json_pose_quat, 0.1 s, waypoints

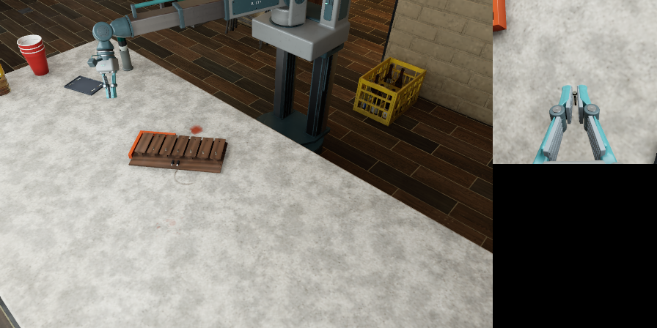R 872 -179 67, 31 39 -87, 57 -81 -16, 6. Base. Camera 1465 1122 936, -52 -51 -68, -70 72 0
{"arm": {"position": [0.872, -0.179, 0.067], "rotation": [0.148, -0.927, -0.274, -0.210], "gripper": 0.006}, "base": [0.000, 0.000, 0.000]}

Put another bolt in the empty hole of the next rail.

{"arm": {"position": [0.867, -0.112, 0.072], "rotation": [0.189, -0.890, -0.295, -0.291], "gripper": 0.000}, "base": [0.000, -0.001, 0.000]}
